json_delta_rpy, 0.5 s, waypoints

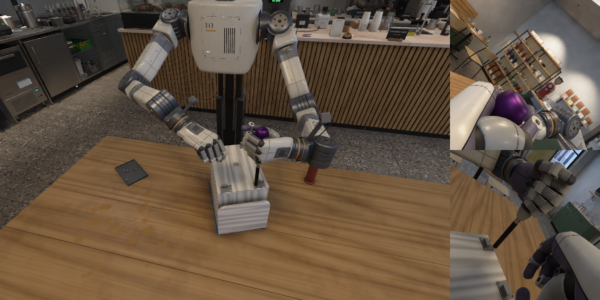R 623 90 271, 12 32 -94, 33 88 34, 4, tips 18 33 106, 18 61 108, 7 44 74, -10 41 66, -21 39 59. L 597 162 379, -44 -89 11, -90 43 -10, 0, tips 37 -65 102, 20 -35 72, 5 -34 71, -9 -32 64, -21 -30 62. Base. Camera 1104 223 712, -77 -16 -62, -21 98 0

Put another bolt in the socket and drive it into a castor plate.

{"right": {"position": {"x": -0.3, "y": -0.5, "z": 0.6}, "rotation": {"roll": 0.1, "pitch": 0.5, "yaw": 0.0}, "grip": 0.05, "index": {"index_x": 0.0, "index_y": -0.1, "index_z": -0.1}, "middle": {"middle_x": 0.0, "middle_y": -0.1, "middle_z": 0.0}, "ring": {"ring_x": 0.0, "ring_y": 0.0, "ring_z": -0.7}, "little": {"little_x": 0.1, "little_y": 0.0, "little_z": -0.3}}, "left": {"position": {"x": 0.4, "y": -2.0, "z": -2.0}, "rotation": {"roll": 0.1, "pitch": -0.3, "yaw": 0.0}, "thumb": {"thumb_x": -2.1, "thumb_y": -8.7, "thumb_z": -5.8}, "index": {"index_x": 2.8, "index_y": -8.0, "index_z": -20.0}, "middle": {"middle_x": 1.6, "middle_y": -11.1, "middle_z": -15.8}, "ring": {"ring_x": -2.0, "ring_y": -10.6, "ring_z": -9.1}, "little": {"little_x": -0.9, "little_y": -9.0, "little_z": -12.0}}, "base": {"forward": 0.0, "left": 0.8, "turn_left": 0.0}}
